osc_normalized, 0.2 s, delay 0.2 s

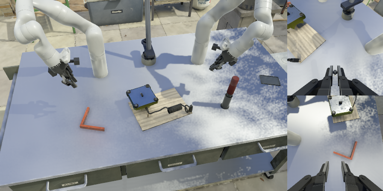R 360 -457 241, -1 35 -94, 100 0 -1, 31. L 341 286 196, -31 -39 -87, -82 58 3, 11. Camera 1248 -285 1064, -66 13 -74, 20 98 0

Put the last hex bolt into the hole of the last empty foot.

[0.000, 0.000, 0.000, 0.000, 0.000, 0.000, 0.27, 0.010, -0.263, 0.014, -0.101, 0.062, 0.068, 0.85]
